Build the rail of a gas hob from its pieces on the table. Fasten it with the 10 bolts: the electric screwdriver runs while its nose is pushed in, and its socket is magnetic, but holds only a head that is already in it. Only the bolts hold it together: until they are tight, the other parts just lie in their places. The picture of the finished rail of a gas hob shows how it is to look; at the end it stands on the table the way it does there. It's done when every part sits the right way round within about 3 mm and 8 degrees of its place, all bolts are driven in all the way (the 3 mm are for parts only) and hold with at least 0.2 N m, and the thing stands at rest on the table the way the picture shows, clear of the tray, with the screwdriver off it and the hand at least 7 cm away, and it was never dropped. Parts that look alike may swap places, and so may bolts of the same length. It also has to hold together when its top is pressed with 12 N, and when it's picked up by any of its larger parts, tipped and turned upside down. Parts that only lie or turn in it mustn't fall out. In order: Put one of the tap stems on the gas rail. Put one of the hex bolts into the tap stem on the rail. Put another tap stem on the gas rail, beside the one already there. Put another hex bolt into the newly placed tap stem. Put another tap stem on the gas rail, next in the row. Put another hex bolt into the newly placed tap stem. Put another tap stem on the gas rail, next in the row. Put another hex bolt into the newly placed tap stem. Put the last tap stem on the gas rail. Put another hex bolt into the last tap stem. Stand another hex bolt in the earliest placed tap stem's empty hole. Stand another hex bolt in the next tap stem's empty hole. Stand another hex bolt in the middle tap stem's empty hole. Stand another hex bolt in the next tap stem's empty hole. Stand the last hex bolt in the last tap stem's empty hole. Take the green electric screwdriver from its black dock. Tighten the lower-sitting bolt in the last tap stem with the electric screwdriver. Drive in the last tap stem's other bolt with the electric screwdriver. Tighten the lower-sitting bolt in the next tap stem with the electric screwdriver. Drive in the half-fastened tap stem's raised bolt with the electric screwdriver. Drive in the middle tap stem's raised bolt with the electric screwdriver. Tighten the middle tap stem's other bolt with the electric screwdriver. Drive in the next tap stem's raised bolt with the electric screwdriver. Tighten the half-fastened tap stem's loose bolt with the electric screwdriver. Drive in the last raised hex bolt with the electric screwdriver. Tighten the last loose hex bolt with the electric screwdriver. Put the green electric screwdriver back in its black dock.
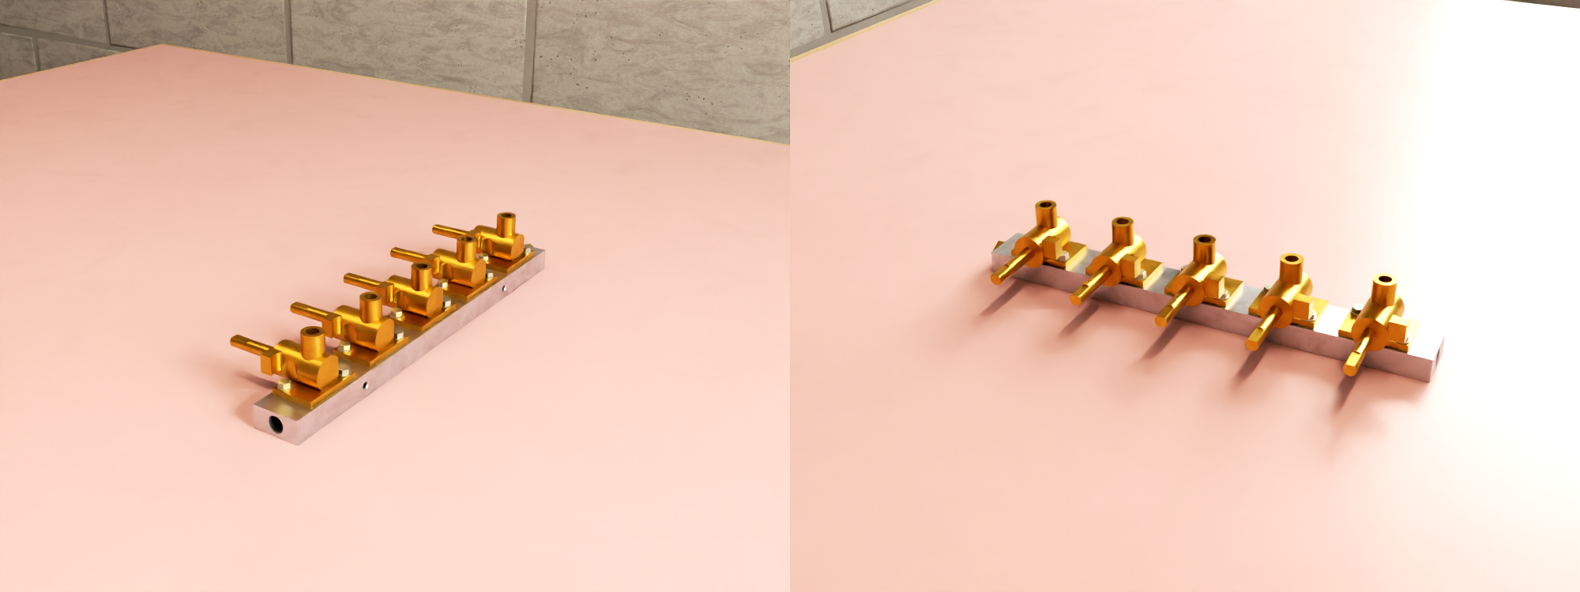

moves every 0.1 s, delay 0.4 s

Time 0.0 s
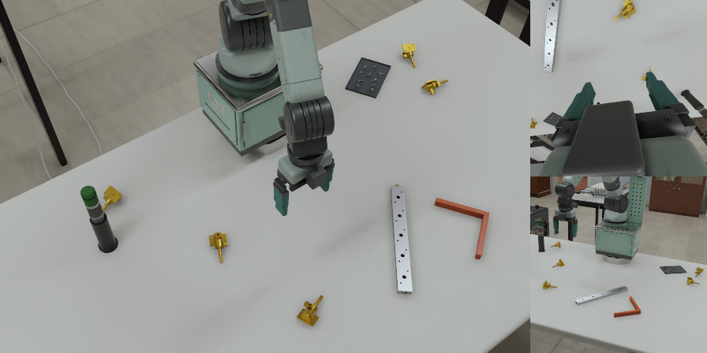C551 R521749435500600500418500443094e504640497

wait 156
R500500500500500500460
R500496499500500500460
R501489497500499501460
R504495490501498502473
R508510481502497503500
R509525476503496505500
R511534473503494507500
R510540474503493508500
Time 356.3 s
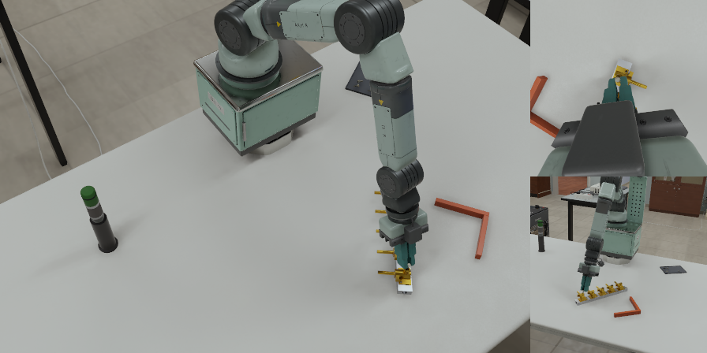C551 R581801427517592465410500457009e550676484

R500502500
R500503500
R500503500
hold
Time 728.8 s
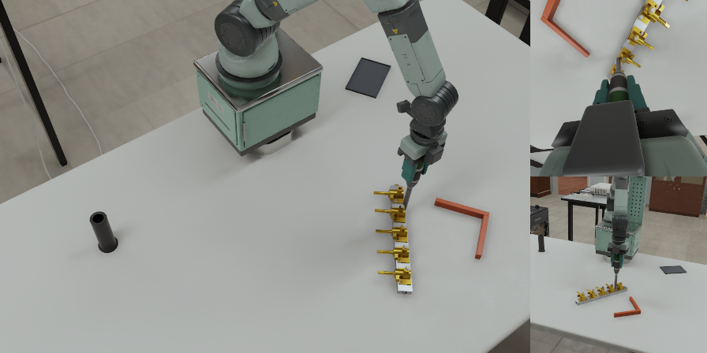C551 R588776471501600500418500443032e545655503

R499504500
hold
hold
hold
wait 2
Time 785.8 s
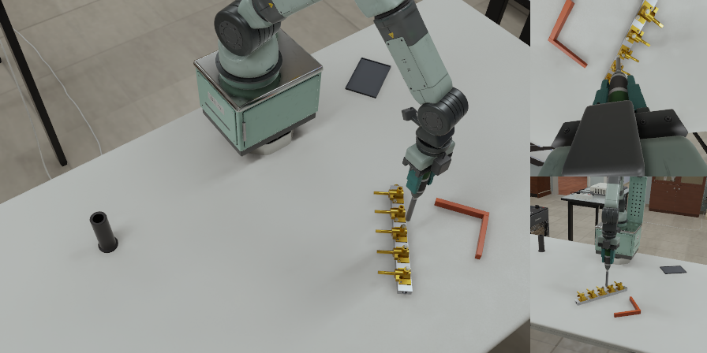C551 R586768457500600500418500443032e541655498

R500505500
R500504500
R500503500
R500503500
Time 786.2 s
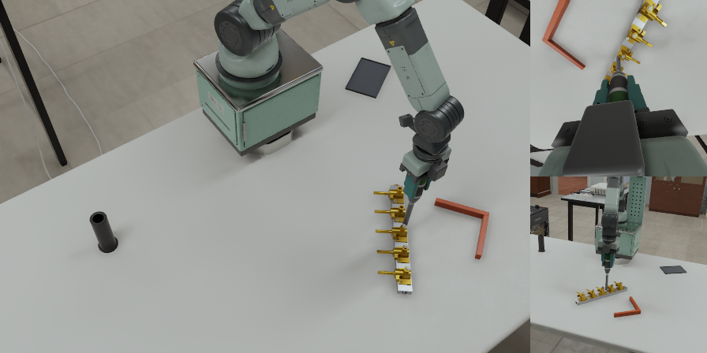C551 R586773458500600500418500443032e543657497

R499504500
R499505501
R499506501
hold
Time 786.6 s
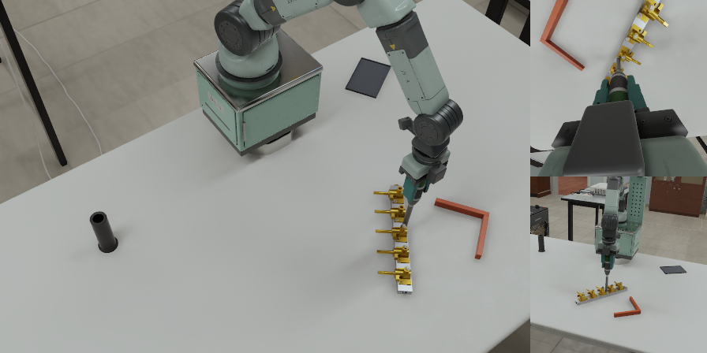C551 R586775458500600500418500443032e544658496

hold
hold
hold
R499504501
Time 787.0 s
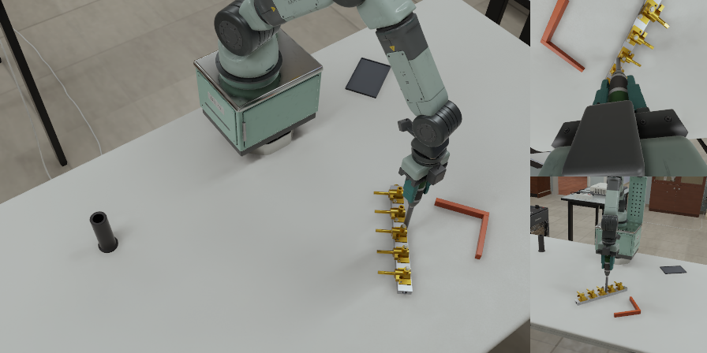C551 R586776457501600499418501443032e544658496

hold
hold
hold
hold
hold
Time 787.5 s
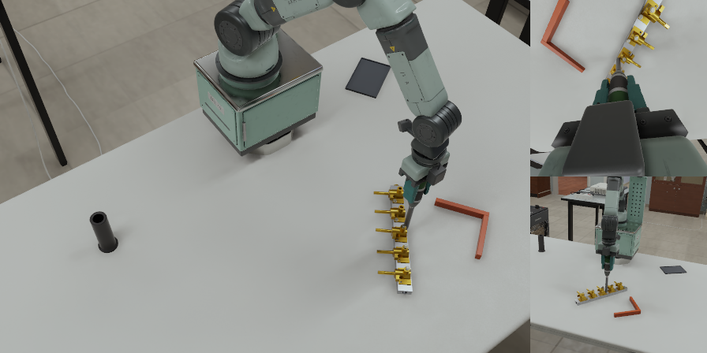C551 R587776457501600499418501443032e544659496

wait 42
R498503501
R498502501
R498500501
R498499501
R498499501
hold
R499500501
hold
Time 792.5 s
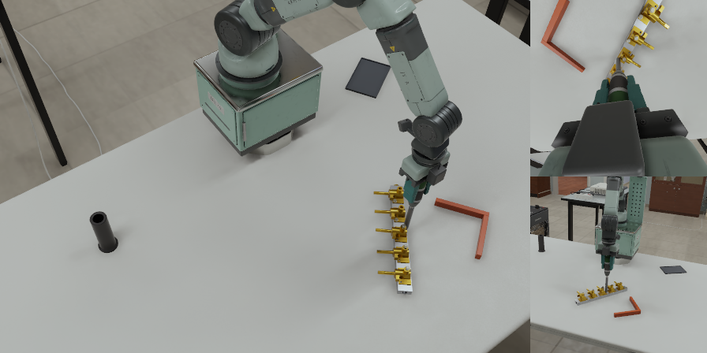C551 R587776457501600500418501443032e544658496

R499500501
hold
R499500501
hold
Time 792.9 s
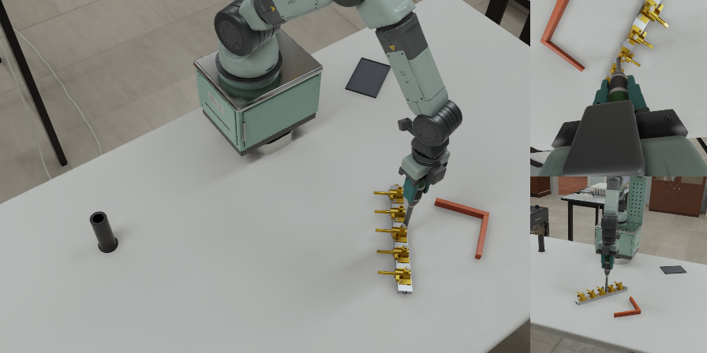C551 R586775457501600500418500443032e543658496

hold
hold
hold
hold
hold
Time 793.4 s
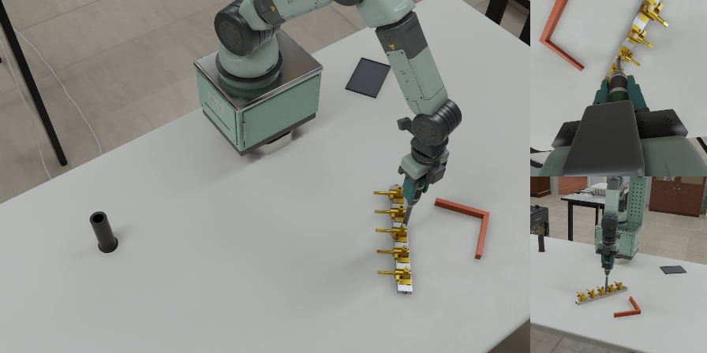C551 R586775458500600500418500443032e543658496

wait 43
R499494500
R500482500
R501474499
R500479499
R496486500
R487493501
R480496501
R478498501
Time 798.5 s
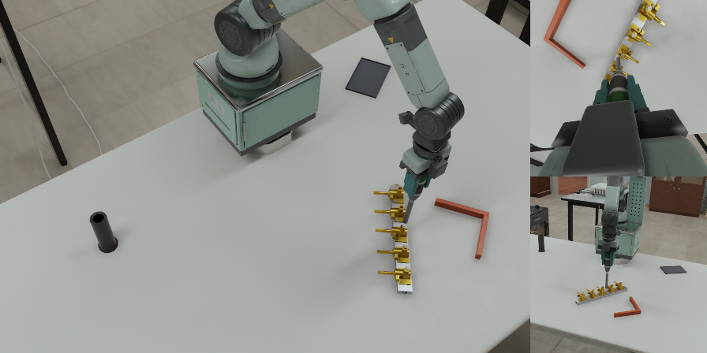C551 R586769458500600500418500443032e541655498

R478500502
R477504502
R482508502
R490512501
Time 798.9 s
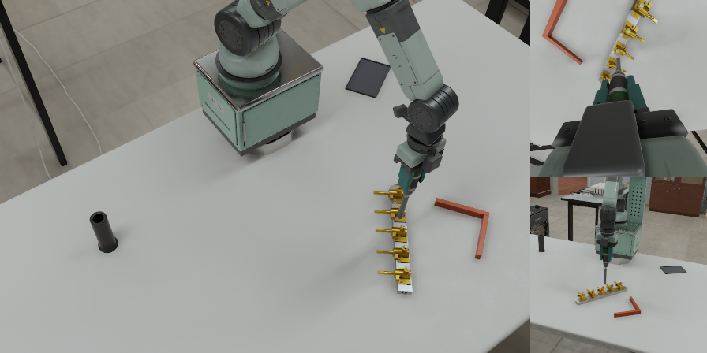C551 R581765458500600500418500443032e537651499

R497514500
R500515500
R501514500
R501511500
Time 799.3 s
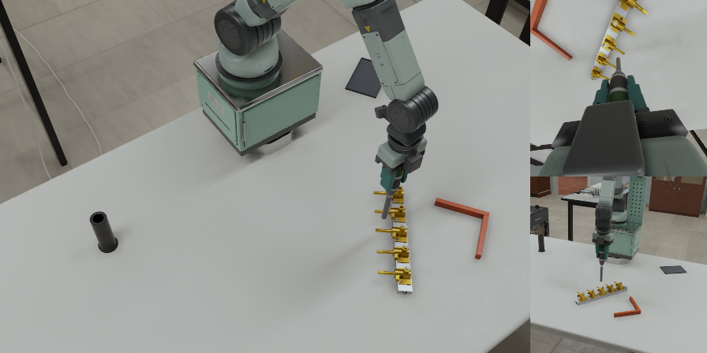C551 R572767458500600500418500443032e533649499

R500507499
R499502496
R499500495
R499499496
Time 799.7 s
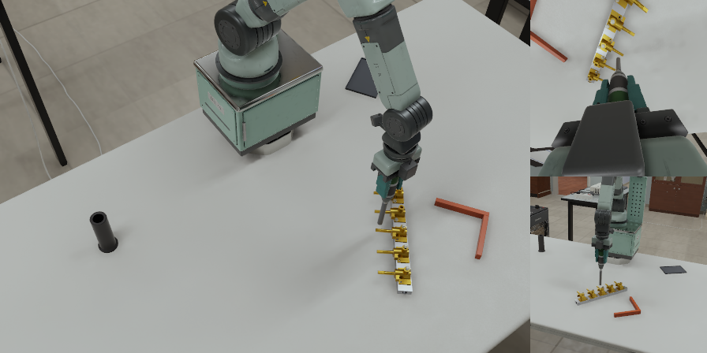C551 R571774459500600500418500443032e536652496

R500499497
hold
hold
hold
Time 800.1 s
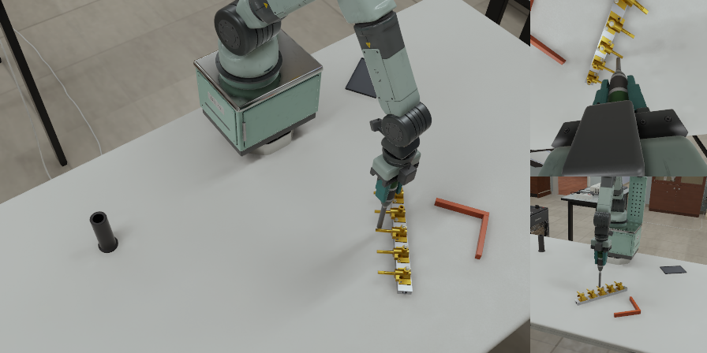C551 R571776457500600500418500443032e536653495

R500499501
R500500503
R500495504
R500484502
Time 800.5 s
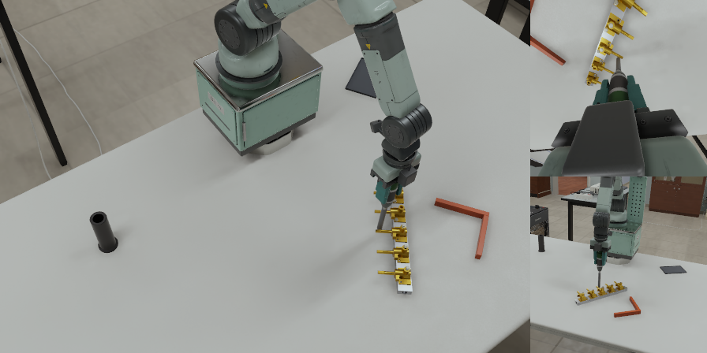C551 R571776457500600500418500443032e536654494

R500477500
R500476500
R500482500
R500490500
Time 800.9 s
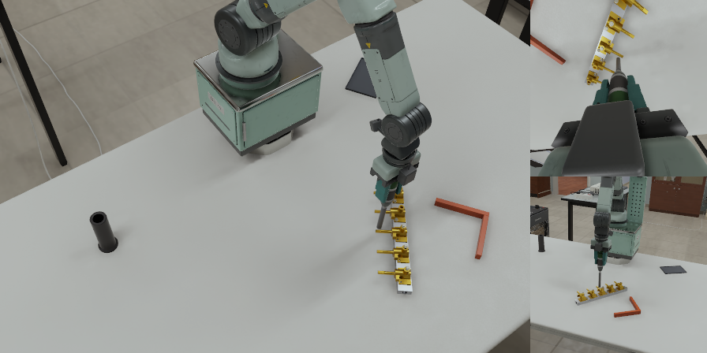C551 R571775458500600500418500443032e536653495

hold
hold
hold
hold
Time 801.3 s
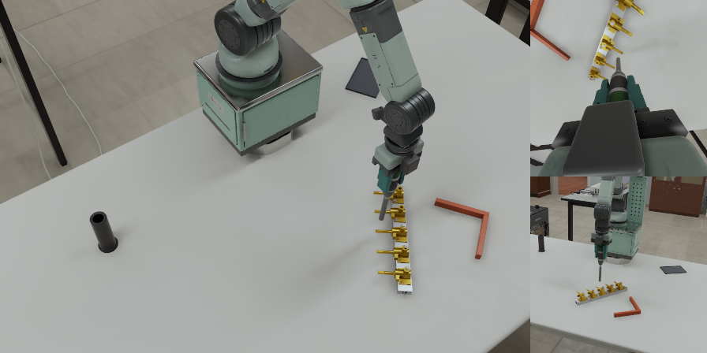C551 R571766458500600500418500443032e532649499

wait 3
R506498500
R516496499
R523497498
R525499498
R525500498
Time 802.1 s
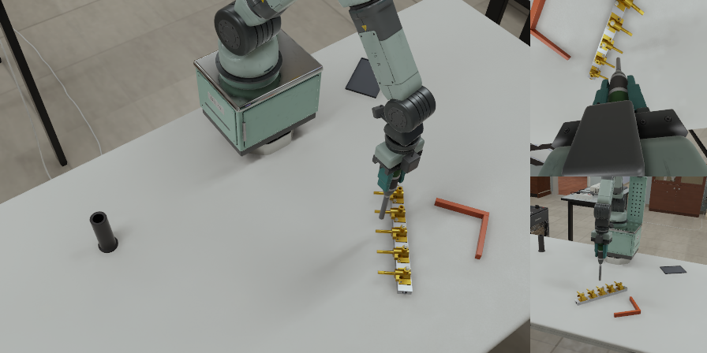C551 R571766458500600500418500443032e532648499

R525500498
R518500498
R508500500
hold
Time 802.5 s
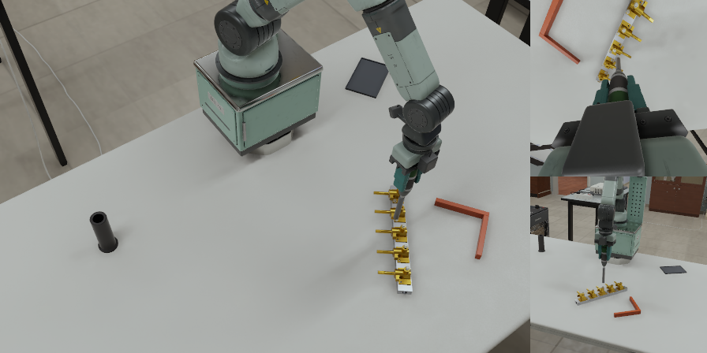C551 R581765457500600500418500443032e536651499

hold
hold
hold
hold
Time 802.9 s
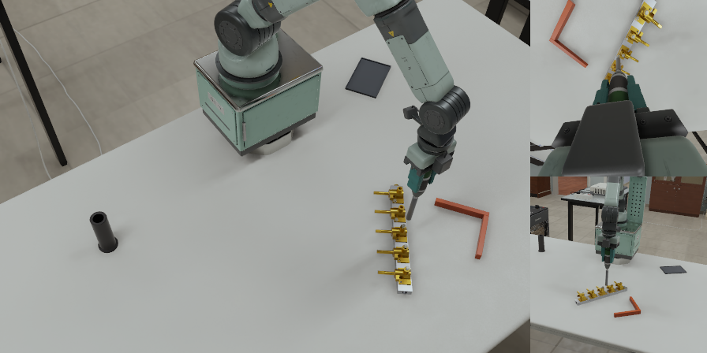C551 R587765457500600500418500443032e541654498

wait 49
R500500500
R498505501
R496511502
R497513502
R499512501
R500510501
R500508500
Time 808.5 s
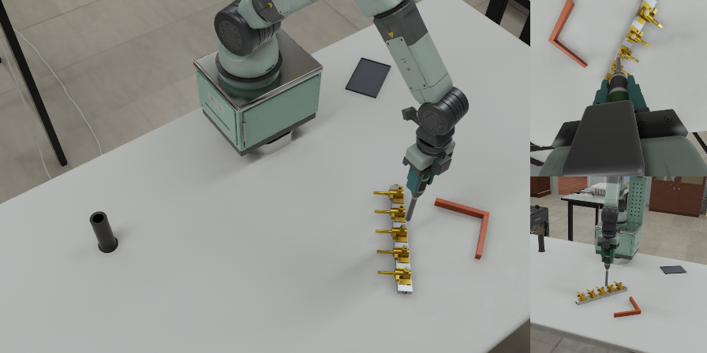C551 R586767457500600500418500443032e541654498

R501506500
R500505500
R500504500
R500503500
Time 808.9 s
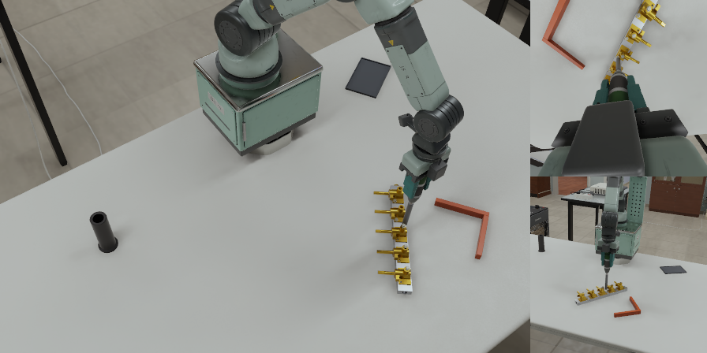C551 R586772457500600500418500443032e542656497

R500502500
R500502500
R499502501
R499504501
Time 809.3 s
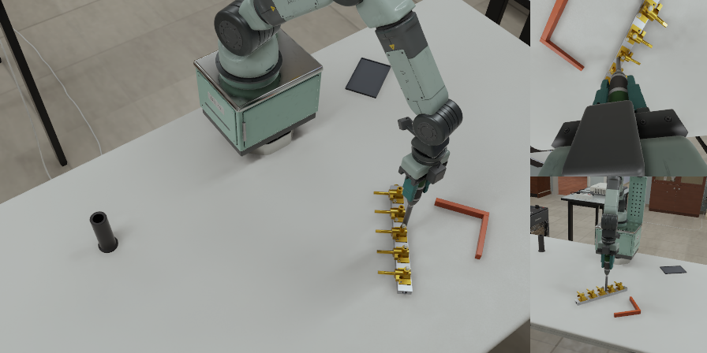C551 R586775457500600500418500443032e543658496

R499505501
R499505501
R499505501
hold
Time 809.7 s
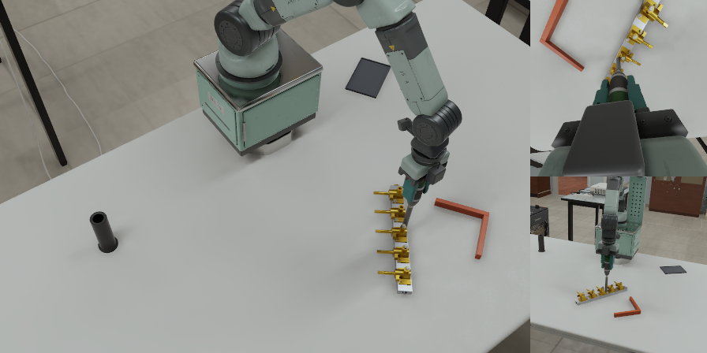C551 R586775457500600500418500443032e543658496

hold
hold
hold
hold
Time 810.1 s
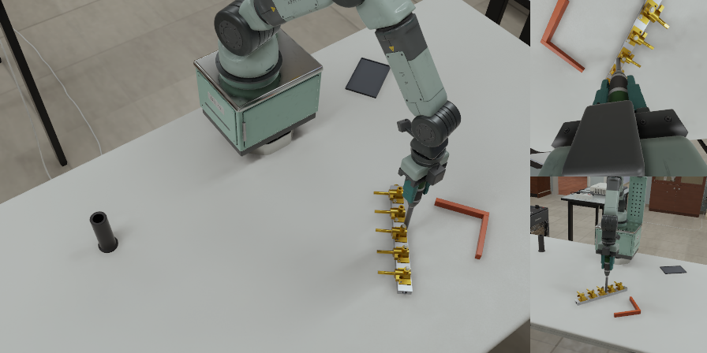C551 R586776457501600499418501443032e543658495

hold
R498503501
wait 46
R499503501
R500490501
R501475500
R501473499
R500481499
R492490500
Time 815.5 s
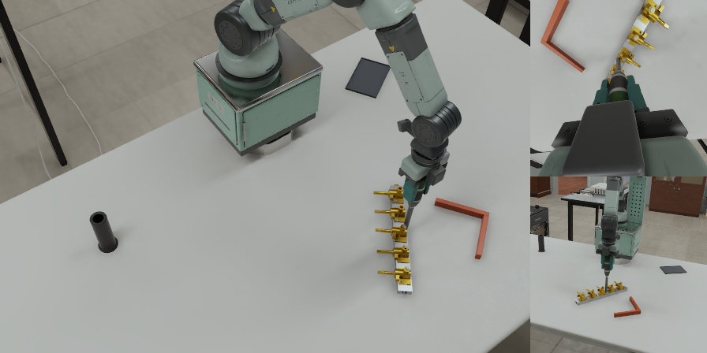C551 R586775457501600500418501443032e543658495

R483493501
R477496502
R476498503
R477502503
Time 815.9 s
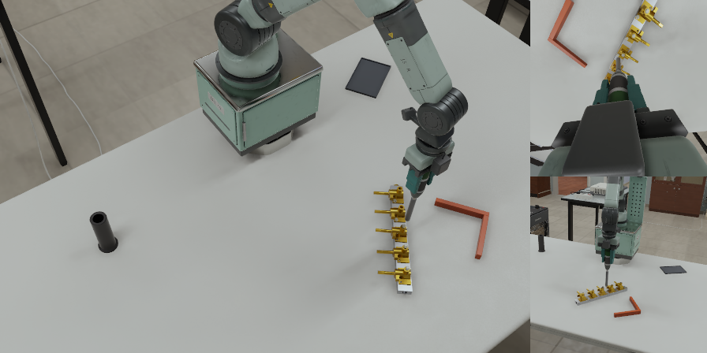C551 R586766457500600500418500443032e541654498

R478506502
R484510502
R494512501
R500514501
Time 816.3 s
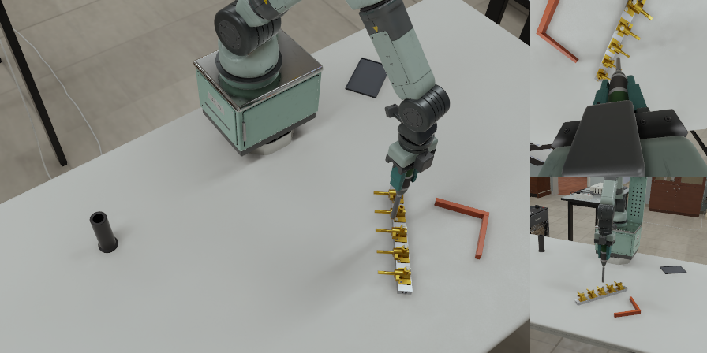C551 R576765458500600500418500443032e535650499

R500514500
R500512500
R500510500
R500506498
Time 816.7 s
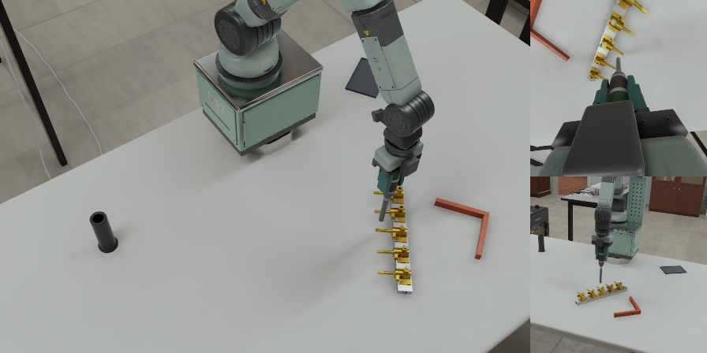C551 R571770459500600500418500443032e534650498

R500502495
R499499495
R499499496
hold
